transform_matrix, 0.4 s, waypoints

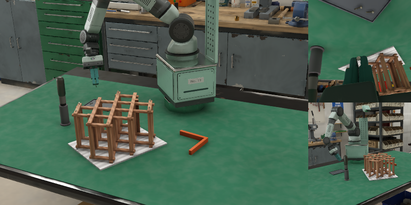R 407 -113 144, 5 55 -83, -99 11 1, 6. Camera 739 1894 896, -27 -88 -40, -95 31 -3
matrix: -0.094 -0.994 0.051 0.407 -0.827 0.107 0.551 -0.113 -0.554 0.010 -0.833 0.144; gripper: 0.006

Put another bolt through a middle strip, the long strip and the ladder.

matrix: 0.196 -0.981 -0.014 0.422 -0.949 -0.193 0.250 -0.017 -0.248 -0.035 -0.968 0.179; gripper: 0.000
